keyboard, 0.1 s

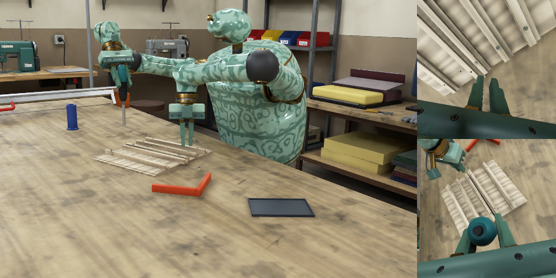R -287 213 1480, 35 80 -49, -82 0 -58, 29. L -62 371 1310, 2 98 -21, 100 0 9, 12. Base. Camera 439, 0 26 96, 100 -2 0

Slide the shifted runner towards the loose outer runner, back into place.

R> x28 B 0 -13 0.0
